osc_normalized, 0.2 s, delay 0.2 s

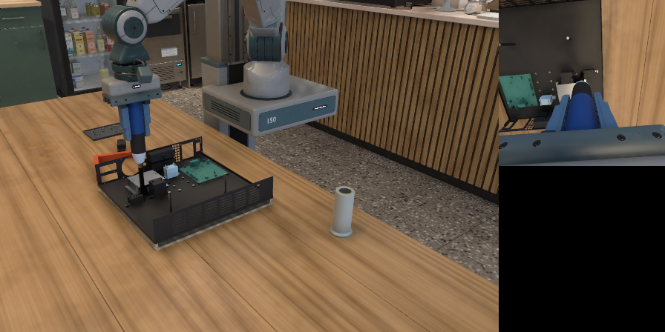R 268 -524 947, 0 -1 -100, 2 -100 1, 33. Base. Camera 1146 -868 1304, -72 54 -43, 59 81 0

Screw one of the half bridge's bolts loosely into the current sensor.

[0.004, -0.006, -0.013, 0.000, 0.000, 0.000, 0.59, 0.000, 0.000, 0.000]
